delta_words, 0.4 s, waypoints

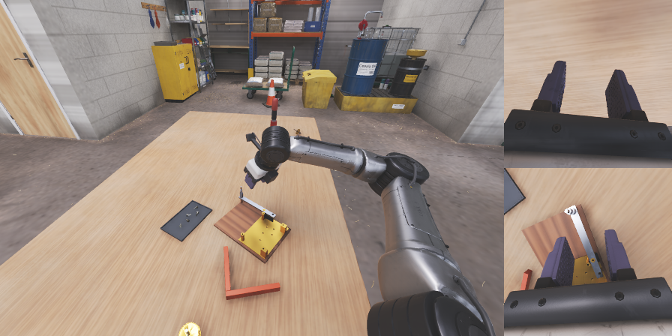R 13 395 500, -27 90 34, 77 -1 63, 40. L -370 414 -183, 0 100 0, -45 0 -90, 50. Base. Head -64 35. Camera 530, 0 57 82, 100 0 0

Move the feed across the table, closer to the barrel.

R right 84 up 1 away 118 tipaway 10 cw 19 tipleft 6 L up 2 B500500500 E500500
